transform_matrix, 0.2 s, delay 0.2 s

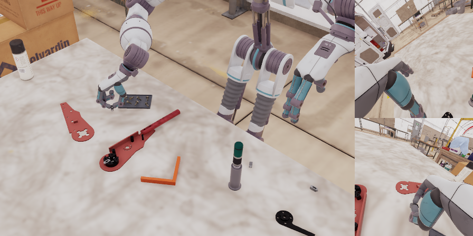R 595 -276 837, 19 17 -97, 72 -69 2, 0, tips 24 43 133, 27 70 136, 9 56 79. L 555 551 1314, 0 0 -100, -100 0 0, 119, tips 21 13 152, 30 -130 154, 6 -130 154. Base. Camera 1337 900 1970, -52 -54 -66, -70 71 -3
right matrix: 0.663 0.724 0.191 0.595 0.705 -0.689 0.167 -0.276 0.253 0.024 -0.967 0.837; gripper: 0.000; thumb: 0.024 0.043 0.133; index: 0.027 0.070 0.136; middle: 0.009 0.056 0.079
left matrix: -0.002 -1.000 0.000 0.555 -1.000 0.002 0.004 0.551 -0.004 0.000 -1.000 1.314; gripper: 0.119; thumb: 0.021 0.013 0.152; index: 0.030 -0.130 0.154; middle: 0.006 -0.130 0.154
base: 0.000 0.000 0.000

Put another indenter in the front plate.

right matrix: 0.490 0.858 0.154 0.655 0.832 -0.513 0.212 -0.202 0.261 0.024 -0.965 0.836; thumb: 0.025 0.049 0.131; index: 0.028 0.064 0.133
left matrix: -0.002 -1.000 0.001 0.556 -1.000 0.002 0.002 0.551 -0.002 -0.001 -1.000 1.314
